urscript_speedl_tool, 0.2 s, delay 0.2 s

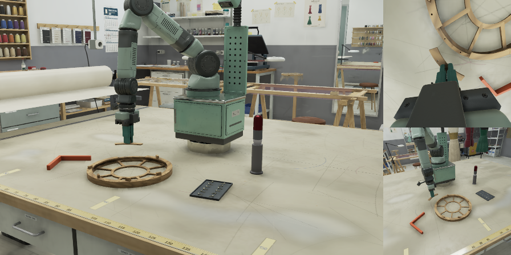R -262 389 1528, 0 100 -1, -56 0 -83, 7. Camera 465, 0 22 98, 100 0 0

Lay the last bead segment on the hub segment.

speedl(in_tool([0.036, 0.029, 0.059, 0.02, 0.01, -0.18]), a=5)
rq_move(255)
